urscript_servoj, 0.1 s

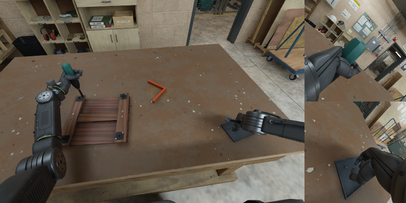R joints 65 84 -101 116 26 -58 100, 416 -439 25, 0 0 -100, 77 -63 0, 4, tips 15 27 90, 15 52 91, 5 36 63, -9 34 55, -17 33 50. L joints 39 13 12 53 92 -41 -2, 728 268 185, 50 -87 -1, -86 -50 -9, 0, tips 11 -37 97, 18 -23 95, 6 -33 64, -8 -32 64, -19 -31 62. Torso joints 691. Base. Camera 128 -12 598, 65 -8 -76, -12 -99 0
servoj([1.1356, 1.4711, -1.7712, 2.0193, 0.4570, -1.0095, 1.7518]) # right
rq_move(242) # right
set_thumb([0.015, 0.027, 0.090]) # right
set_index([0.015, 0.052, 0.091]) # right
set_middle([0.005, 0.036, 0.063]) # right
set_ring([-0.009, 0.034, 0.055]) # right
set_little([-0.017, 0.033, 0.050]) # right
servoj([0.6743, 0.2254, 0.2143, 0.9311, 1.6065, -0.7084, -0.0314]) # left
rq_move(255) # left
set_thumb([0.011, -0.037, 0.097]) # left
set_index([0.018, -0.023, 0.095]) # left
set_middle([0.006, -0.033, 0.064]) # left
set_ring([-0.008, -0.032, 0.064]) # left
set_little([-0.019, -0.031, 0.062]) # left
set_torso([0.691])
set_base([0.000, 0.000, 0.0000])

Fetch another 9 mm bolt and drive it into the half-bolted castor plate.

servoj([1.1365, 1.4691, -1.7704, 2.0186, 0.4590, -1.0118, 1.7502]) # right
rq_move(243) # right
set_thumb([0.015, 0.028, 0.091]) # right
set_index([0.015, 0.052, 0.092]) # right
servoj([0.6761, 0.2196, 0.2270, 0.9114, 1.6244, -0.7172, -0.0592]) # left
set_thumb([0.019, -0.055, 0.089]) # left
set_index([0.022, -0.004, 0.076]) # left
set_middle([0.006, -0.034, 0.059]) # left
set_ring([-0.009, -0.034, 0.055]) # left
set_little([-0.018, -0.033, 0.050]) # left
